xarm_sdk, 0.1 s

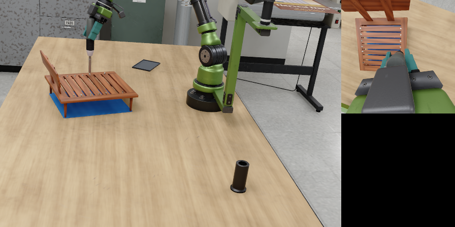R 495 -77 246, 39 22 -90, 50 -87 0, 36. Camera 432 1802 748, -14 -90 -40, -99 11 10
arm.set_servo_cartesian([494.6, -76.6, 245.6, 180.0, -26.4, 29.9])
arm.set_gripper_position(328)

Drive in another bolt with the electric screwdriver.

arm.set_servo_cartesian([495.3, -76.5, 240.7, 180.0, -26.4, 29.9])
arm.set_gripper_position(241)
